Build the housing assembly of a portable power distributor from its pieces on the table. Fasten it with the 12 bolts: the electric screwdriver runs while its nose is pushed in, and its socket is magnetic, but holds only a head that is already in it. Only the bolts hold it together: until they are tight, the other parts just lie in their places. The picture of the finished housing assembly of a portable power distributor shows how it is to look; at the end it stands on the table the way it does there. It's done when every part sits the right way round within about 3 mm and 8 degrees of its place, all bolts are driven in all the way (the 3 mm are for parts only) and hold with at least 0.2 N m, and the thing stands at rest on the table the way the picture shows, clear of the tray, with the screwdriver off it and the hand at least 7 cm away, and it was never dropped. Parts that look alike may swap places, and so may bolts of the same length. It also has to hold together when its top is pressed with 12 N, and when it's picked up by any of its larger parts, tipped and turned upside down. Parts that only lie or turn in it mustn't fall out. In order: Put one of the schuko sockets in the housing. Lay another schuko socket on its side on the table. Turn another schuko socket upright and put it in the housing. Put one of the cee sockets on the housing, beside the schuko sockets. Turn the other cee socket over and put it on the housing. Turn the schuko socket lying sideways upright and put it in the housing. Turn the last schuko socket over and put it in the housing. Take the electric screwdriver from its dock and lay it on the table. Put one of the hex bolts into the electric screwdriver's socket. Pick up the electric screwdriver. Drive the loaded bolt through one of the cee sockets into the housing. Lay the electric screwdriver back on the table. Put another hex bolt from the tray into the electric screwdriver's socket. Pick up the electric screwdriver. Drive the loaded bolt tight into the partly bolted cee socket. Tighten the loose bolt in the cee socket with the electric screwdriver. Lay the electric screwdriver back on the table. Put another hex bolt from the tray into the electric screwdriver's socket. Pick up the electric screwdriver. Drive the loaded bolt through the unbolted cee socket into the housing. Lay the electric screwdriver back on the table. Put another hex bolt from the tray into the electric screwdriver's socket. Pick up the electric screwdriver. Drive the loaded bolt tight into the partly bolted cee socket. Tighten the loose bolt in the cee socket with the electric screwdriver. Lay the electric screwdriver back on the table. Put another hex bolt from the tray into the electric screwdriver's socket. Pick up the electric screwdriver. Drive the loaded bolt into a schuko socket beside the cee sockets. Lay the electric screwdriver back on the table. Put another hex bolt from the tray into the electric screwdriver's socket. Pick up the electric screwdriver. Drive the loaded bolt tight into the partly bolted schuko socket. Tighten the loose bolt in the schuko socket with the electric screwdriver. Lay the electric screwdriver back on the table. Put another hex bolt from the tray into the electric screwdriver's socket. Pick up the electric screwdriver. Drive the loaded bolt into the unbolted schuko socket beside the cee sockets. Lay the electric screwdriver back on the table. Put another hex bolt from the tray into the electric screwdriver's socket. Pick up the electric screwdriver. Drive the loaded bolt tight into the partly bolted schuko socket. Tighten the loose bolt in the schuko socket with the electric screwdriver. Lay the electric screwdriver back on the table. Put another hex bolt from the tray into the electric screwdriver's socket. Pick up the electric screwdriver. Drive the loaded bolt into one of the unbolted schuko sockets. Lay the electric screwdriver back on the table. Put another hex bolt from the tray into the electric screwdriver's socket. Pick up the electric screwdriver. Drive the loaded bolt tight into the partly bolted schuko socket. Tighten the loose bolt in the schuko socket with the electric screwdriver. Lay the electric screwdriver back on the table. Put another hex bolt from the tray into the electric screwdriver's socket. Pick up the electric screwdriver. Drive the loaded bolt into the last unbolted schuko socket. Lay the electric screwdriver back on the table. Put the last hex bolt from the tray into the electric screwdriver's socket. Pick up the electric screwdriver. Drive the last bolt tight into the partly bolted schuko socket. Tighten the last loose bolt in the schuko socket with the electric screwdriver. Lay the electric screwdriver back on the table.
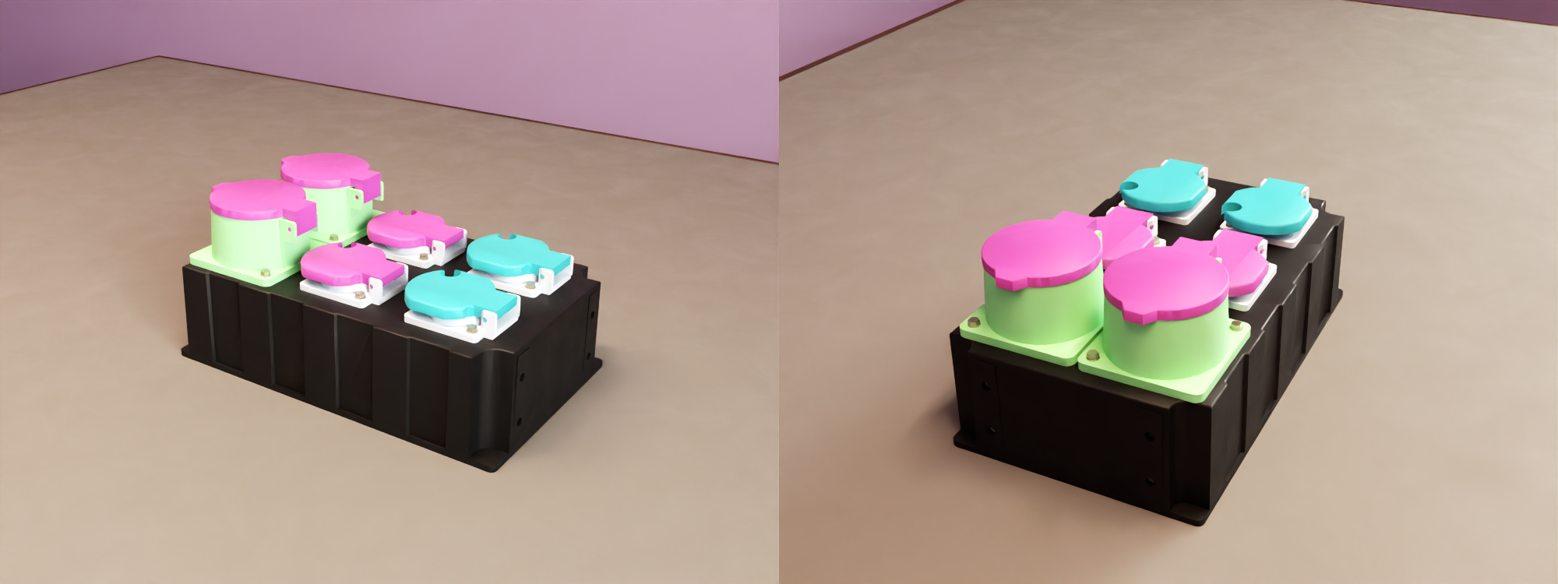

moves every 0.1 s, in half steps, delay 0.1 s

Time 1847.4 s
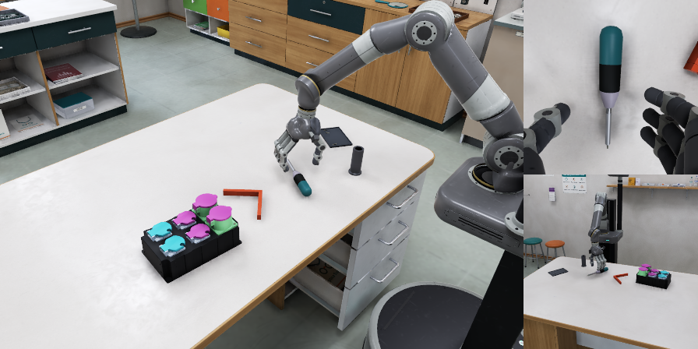C535 R533710568493600498404493473093t500435676i530549678m500551678r470552678e603581527

R513498443502500488500t500511500i500489500m500488500r500488500
R509498461502500491500t500512500i500495500m500495500r500489500
R505498475t500511500i500496500m500495500r500495500
Rt500512500m500496500r500496500
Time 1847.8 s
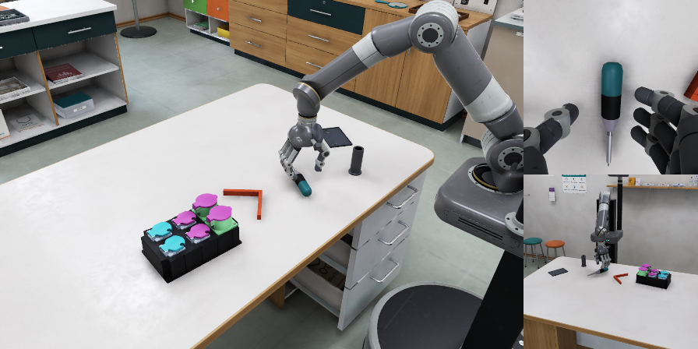C535 R535710559499600500404499473073t500446676i530540678m500542678r470540678e603580521

R501500498t500512500
Rt500503500i500498500r500497500
Rt500511498i500493499m500493499r500493499
Rt500519496i500488498m500488498r500489498
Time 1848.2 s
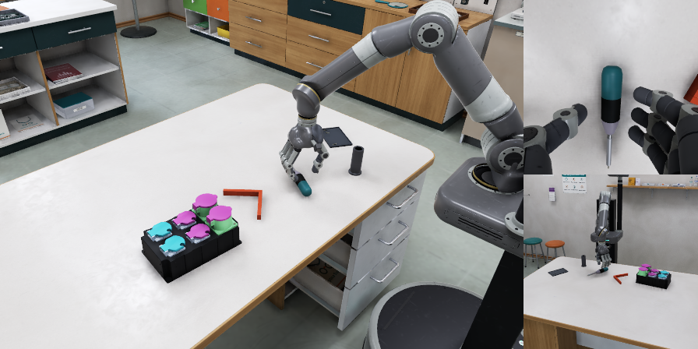C535 R535710558500600500404500473057t500457676i530536678m500537678r470536678e603580521

Rt500521495i500489498m500489498r500490498
Rt500498502i500505501m500505501r500505501
Rt500490503
hold
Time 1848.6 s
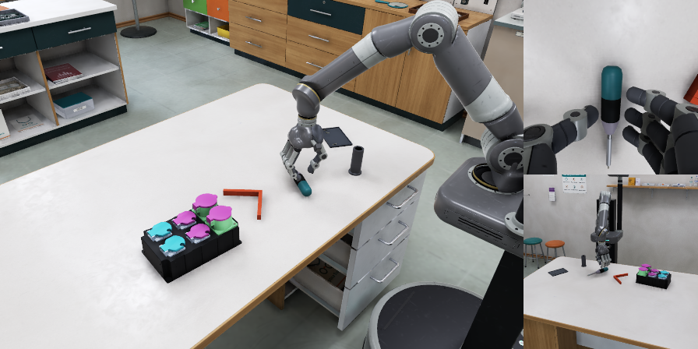C535 R535710558500600499404500473040t500469674i530532677m500532677r470532677e603580521

Rr500504500
hold
hold
R500504500
R500512497
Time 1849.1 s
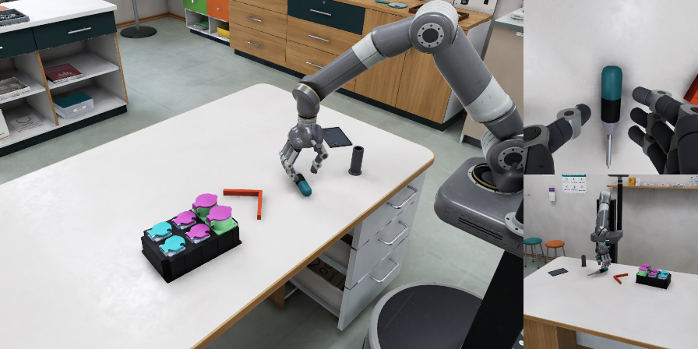C535 R535710558500600499404499473054t500461676i530537678m500537678r470538678e603580521

R500524497500498500500
R497534497
R498538499
R498538499
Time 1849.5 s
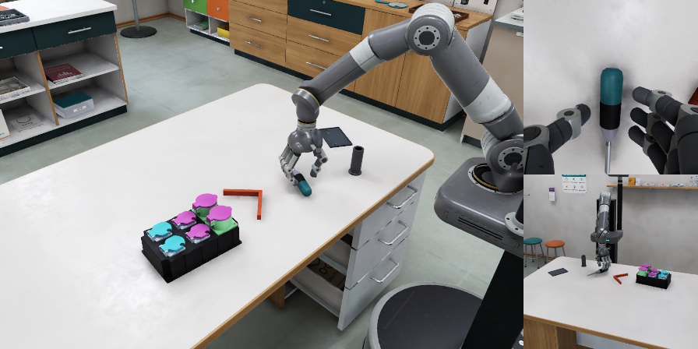C535 R535715558500600499404500472054t500460676i530537678m500537678r470538678e601582521

R499530502
R497522503
R499512502
hold
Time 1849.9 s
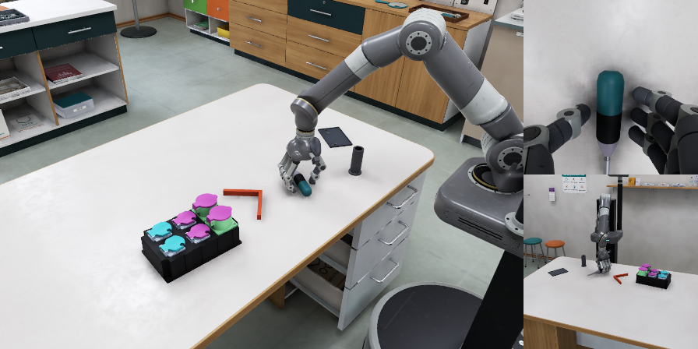C535 R535722558500600499404500472054t500460676i530537678m500537678r470538678e598585523

hold
R500500500t500503500i500497500m500497500r500497500
Rt500505500i500495500m500495500r500495500
Rm500495500
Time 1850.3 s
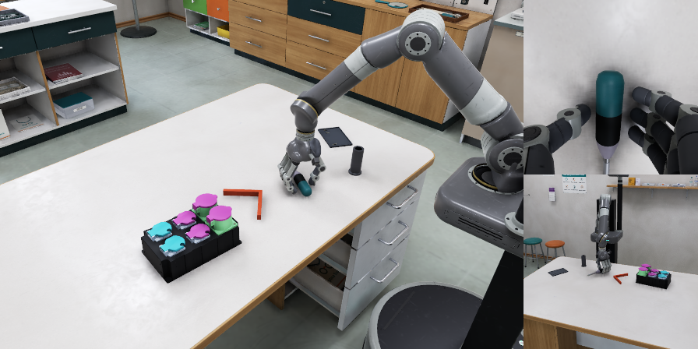C535 R535722558500600499404500472052t500461676i530536678m500536678r470536678e597585523

Rt500505500i500495500m500495500r500495500
Rt500505500i500495500m500495500r500495500
Rt500505500i500495500m500495500
Rt500505500i500495500m500495500r500496500
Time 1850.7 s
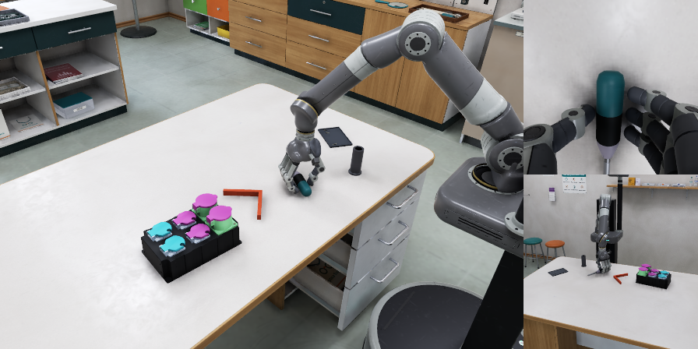C535 R534722558500600499404500472038t500468676i530529678m500529678r470530678e597585523

Rt500505500i500495500m500495500r500496500
Rt500499500i500495500m500495500r500496500
Rt500499500i500501500m500501500r500496500
Rt500505499i500498499m500498499r500499500
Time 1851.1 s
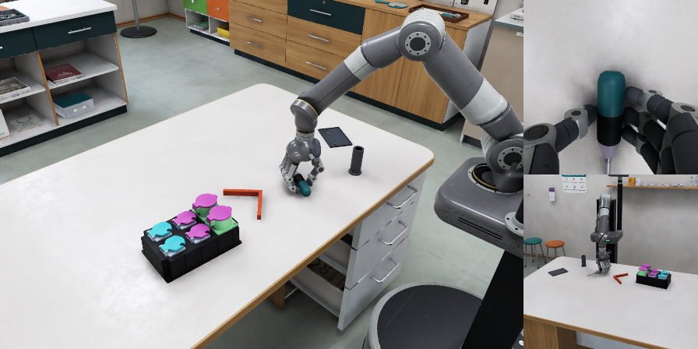C535 R534722558500600499404499472034t500469676i530526678m500526678r470526678e597585523

Rt500516495i500494498m500494498r500495498
Rt500524491i500488496m500487496r500490496
Rt500526490i500486496m500485496r500487496
Rt500524491
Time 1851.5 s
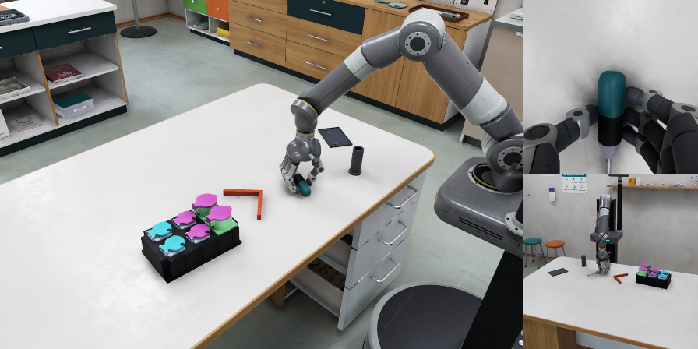C535 R535723558500600499404500472030t500473675i530526678m500526678r470526678e597585523

Ri500486496m500485495
hold
hold
hold
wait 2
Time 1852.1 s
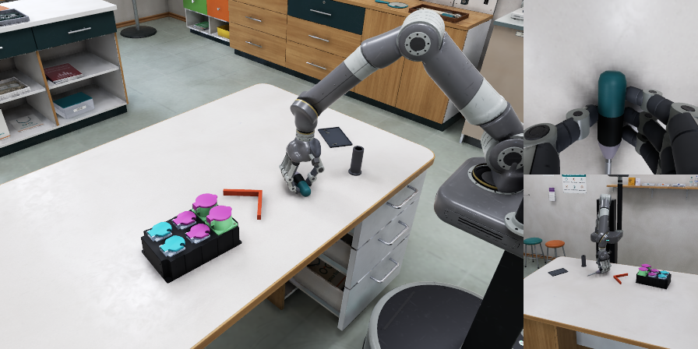C535 R534723558500600499404499472030t500473675i530526678m500526678r470526678e597586523

hold
hold
hold
hold
hold
hold
Rr500487496
hold
hold
hold
hold
hold
Rt500523491
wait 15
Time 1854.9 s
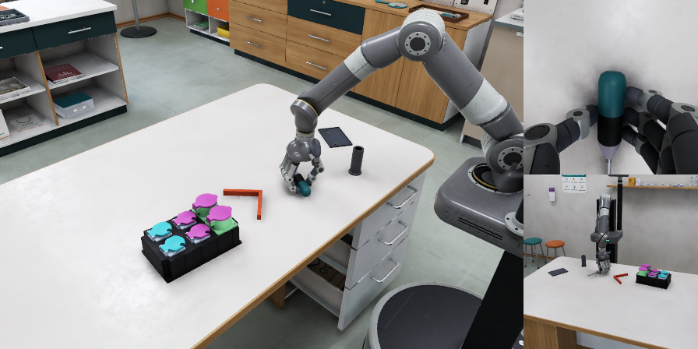C535 R534723558500600499404499472030t500473675i530526678m500526678r470526678e597586523

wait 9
Rt500523492
hold
hold
hold
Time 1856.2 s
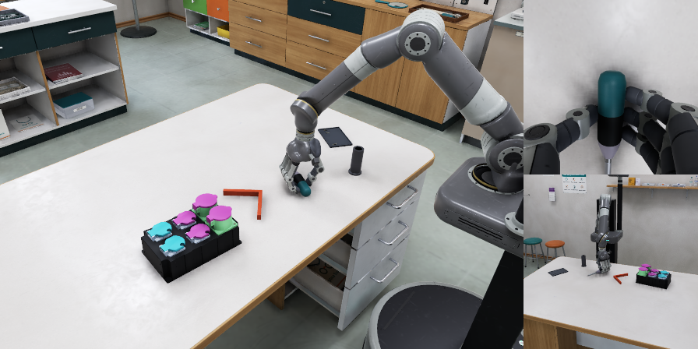C535 R534723558500600499404499472030t500473675i530525678m500525678r470526678e597586523

Rt500523491
hold
hold
hold
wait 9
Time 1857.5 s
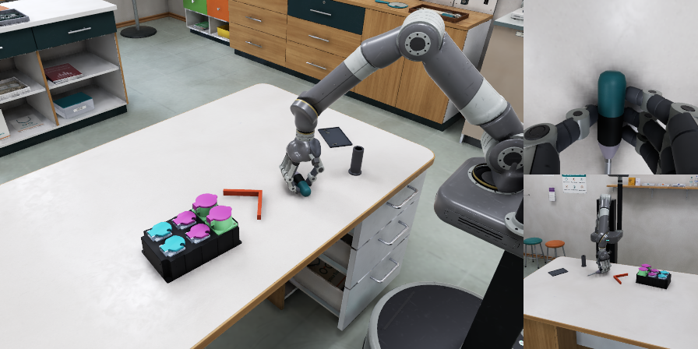C535 R534723558500600499404499472030t500473675i530525678m500525678r470526678e597585523

hold
hold
hold
hold
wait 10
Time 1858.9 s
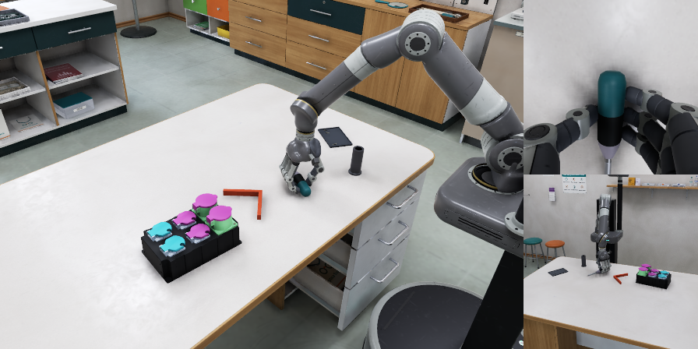C535 R534723558500600499404499472030t500473675i530525678m500525678r470526678e597585523

hold
hold
Rr500487495
hold
hold
Rr500487496
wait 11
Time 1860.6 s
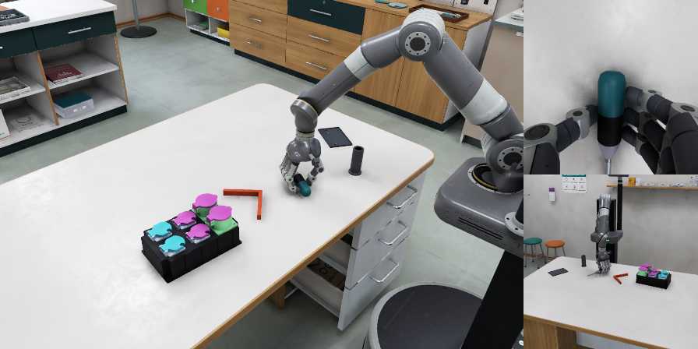C535 R534723558500600499404499472030t500473675i530525678m500525678r470526677e597586523

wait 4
R498492499
R497482497
R489466491496504499500
R481450482491508498500
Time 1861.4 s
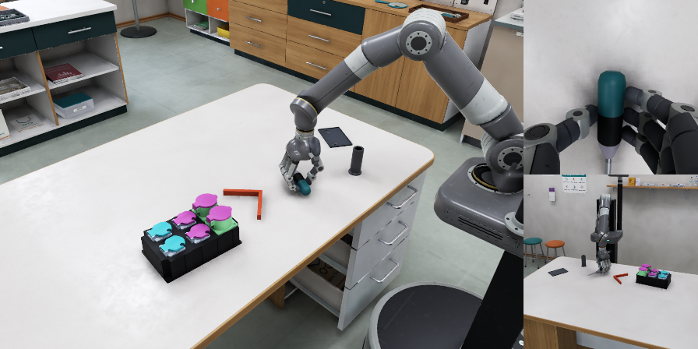C535 R534720557500600499404500473030t500472675i530525678m500525678r470526677e598585523

R468440473487512497500
R456436463483516496500
R448440456478518495500
R442442451474520497500
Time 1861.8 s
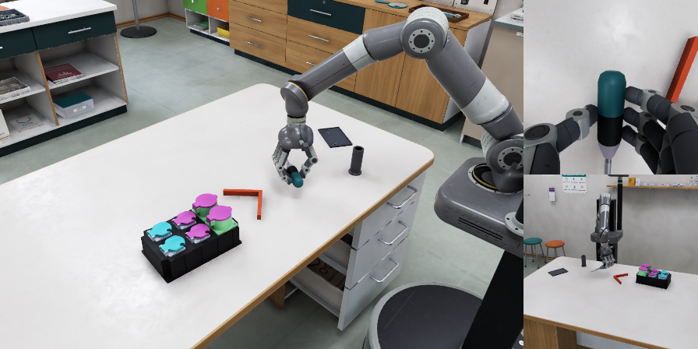C535 R525706549502599485401500485030t500473675i530525678m500525678r470526677e598585523

R440442453473522498500
R442438454473522498500e484518507
R445438454474522499500
R446440449473522501500
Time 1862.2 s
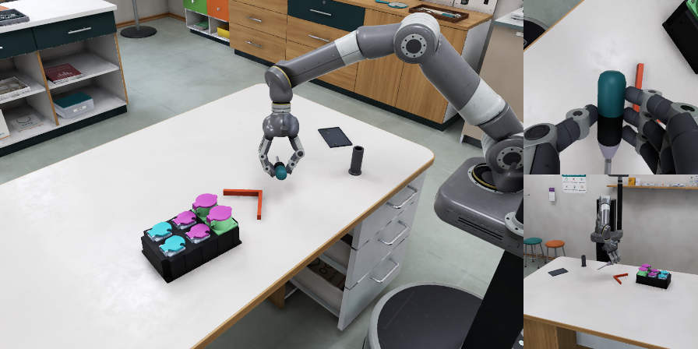C535 R512693538499594466400500501030t500473675i530525678m500525678r470526677e595588525

R446444449472522502500
R443444452473522504500
R443442450475522505500
R444440445474522507500
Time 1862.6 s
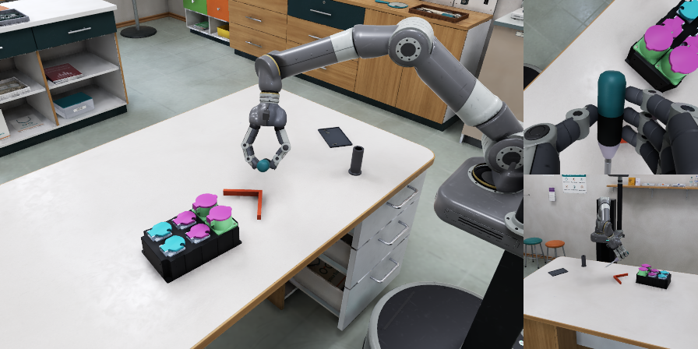C535 R501682528492586450401500516030t500473675i530525678m500525678r470526677e593591527

R444440445474522507500
R446442447475524508500
R447444448474524509500
R448446446474524512500
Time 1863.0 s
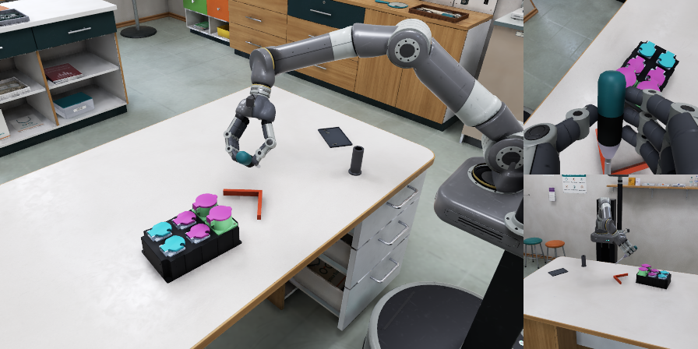C535 R487668514477573436406501534030t500473675i530525678m500525678r470526677e593592527

R444452445473524514500
R439458441473526517500e502494486
R436468439473528517500
R436474436473528517500
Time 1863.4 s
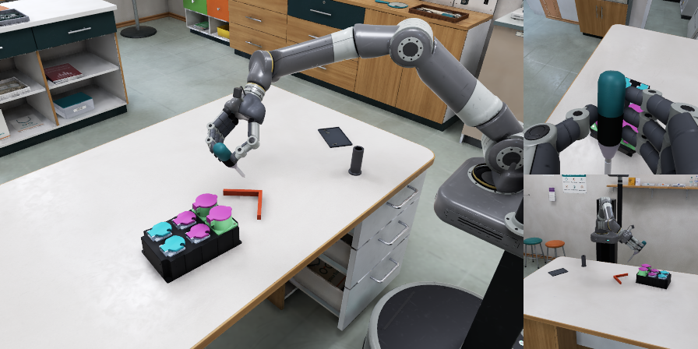C535 R475659503460558429413500549030t500473675i530525678m500525678r470526677e593591525

R436480439473528519500
R432484441474530522500
R432486438475530523500
R435488438478530523500
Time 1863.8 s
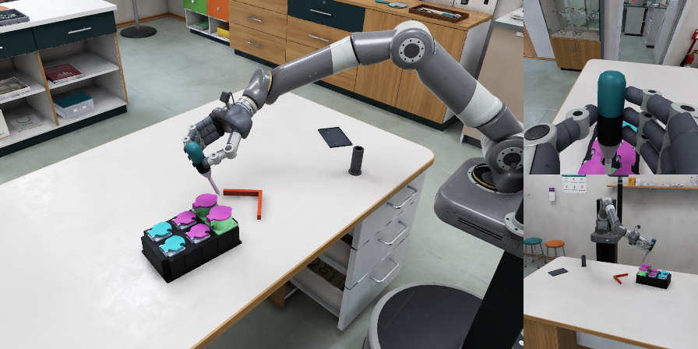C535 R459654489439536430425500566030t500473675i530525678m500525678r470526677e592591523

R435490438479530525500e480518486
R436496436478530526500e471532497
R441506440482526524500
R450518450486524520500e464550490
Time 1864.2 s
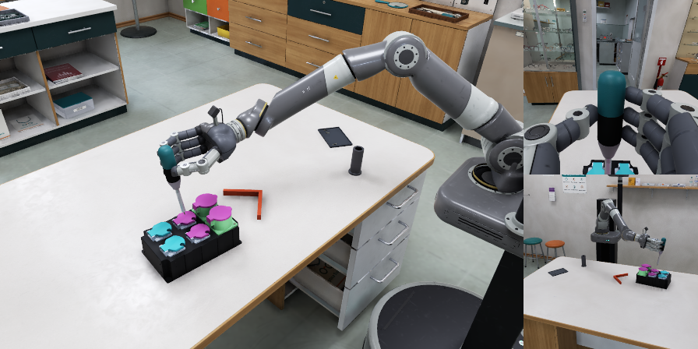C535 R444652475421512440440500580030t500473675i530525678m500525678r470526677e587597521

R464526459490518515500
R477536468494512510500
R490538481495508506500
R498538493499504502500
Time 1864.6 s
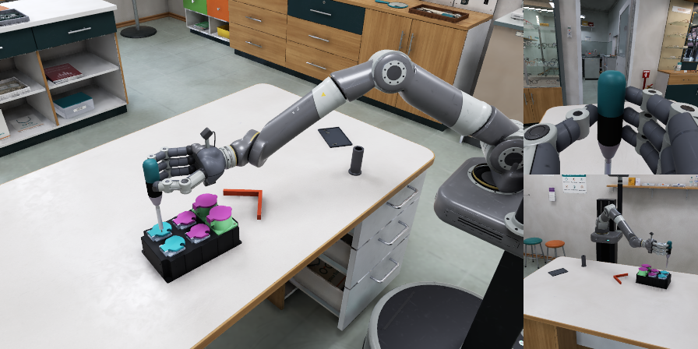C535 R436658467414500449449500586030t500473675i530525678m500525678r470526677e580607518

R503530497
R500518497
R500508497
hold
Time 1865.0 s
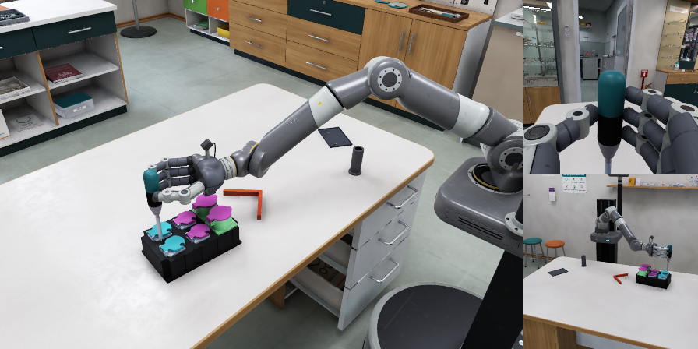C535 R436664467414500450450500586030t500473675i530525678m500525678r470526677e578611517

R503498500
hold
Rt500523492
hold
hold
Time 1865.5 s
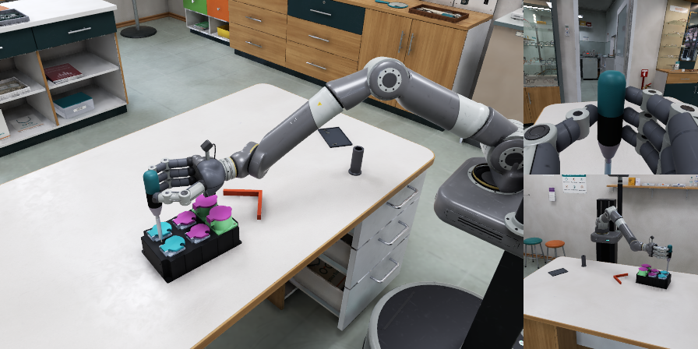C535 R436665467414500450450500586030t500473675i530525678m500525678r470526677e578611517

hold
hold
hold
hold
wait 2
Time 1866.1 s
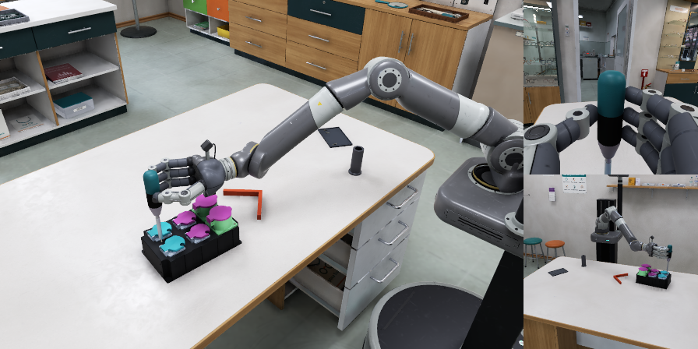C535 R436664467414500450450500586030t500472675i530525678m500525678r470526677e578611517

hold
hold
hold
hold
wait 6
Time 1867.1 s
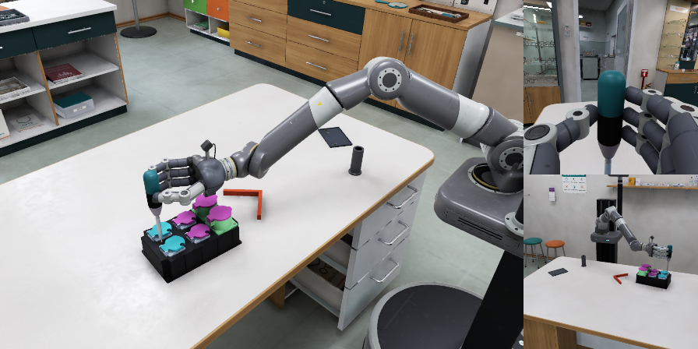C535 R436664467414500450450500586030t500472675i530525678m500525678r470526677e578611517

hold
hold
hold
hold
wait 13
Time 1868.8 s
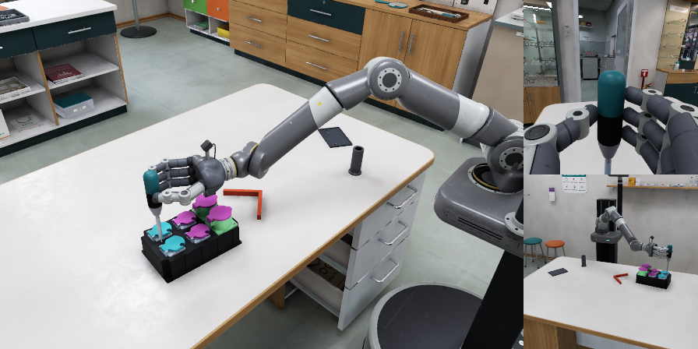C535 R436664467414500450450500586030t500472675i530525678m500525678r470526677e578611517

hold
hold
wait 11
Ri500486496
hold
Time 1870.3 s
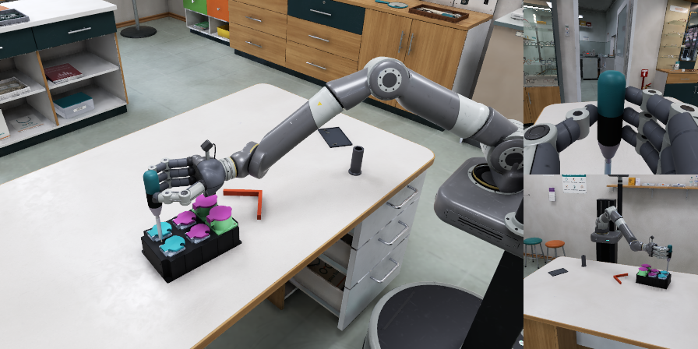C535 R436664467414500450450500586030t500472675i530525678m500525678r470526677e578611517

hold
Ri500486495m500486496
hold
hold
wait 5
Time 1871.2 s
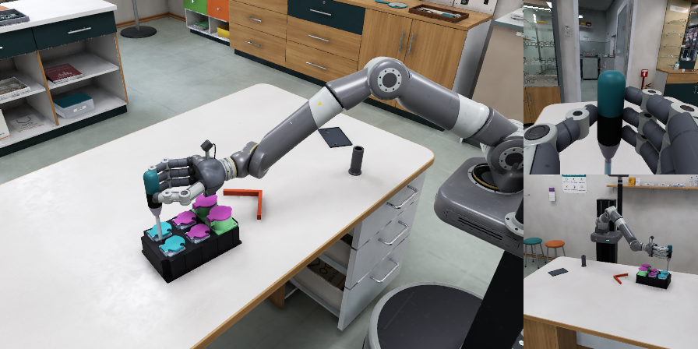C535 R436664467414500450450500586030t500472676i530525678m500525678r470526677e578611517

hold
R502500501
R502504501
R503510500
R503514500499500502500
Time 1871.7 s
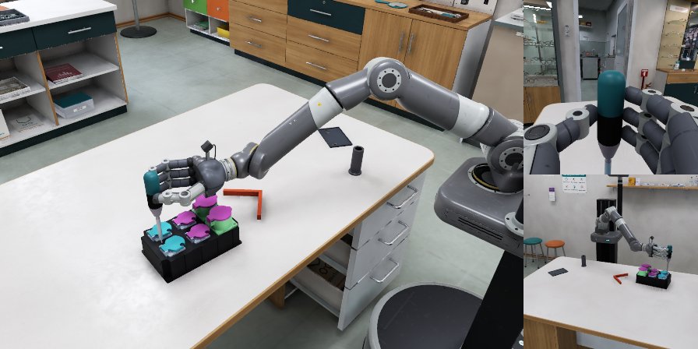C535 R436665467414500450450500586030t500472676i530525678m500525678r470525677e578611517

R503512497
R501508498
R501506498
R503504503
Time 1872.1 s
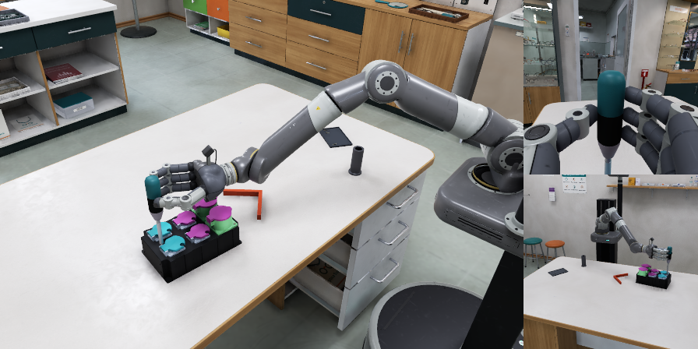C535 R437668466414500450450500586030t500472676i530525678m500525678r470525677e577613517

R502502504
R497500503
R494500500
R498500496
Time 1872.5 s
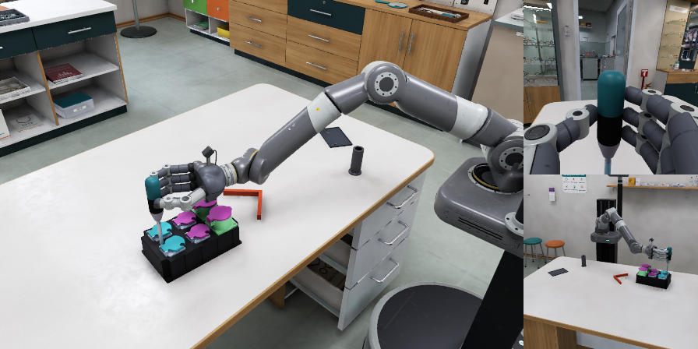C535 R436669467414500450450500586030t500472676i530525678m500525678r470525677e576614517

R505500497t500524491
R506502502
R502502507
R496502505
